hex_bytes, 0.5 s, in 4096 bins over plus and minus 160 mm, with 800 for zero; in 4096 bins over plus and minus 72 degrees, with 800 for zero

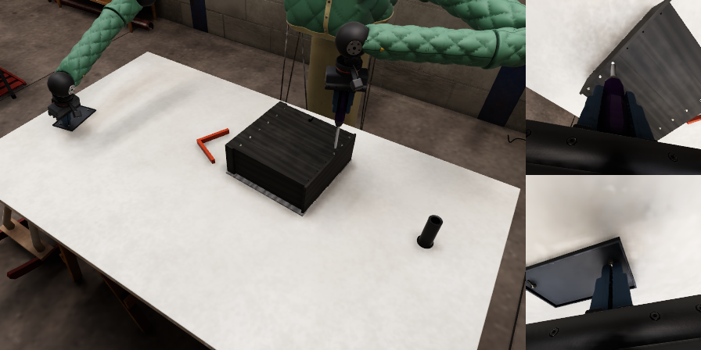R -774 980 1250, -30 94 15, -47 0 -88, 2. L 225 693 950, 0 100 0, -99 0 12, 27. Base. Camera 1758, 0 71 70, 100 0 0

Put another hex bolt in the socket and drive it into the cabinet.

8C87A26AA7F8827803FF179C94A726800800800D73800800800
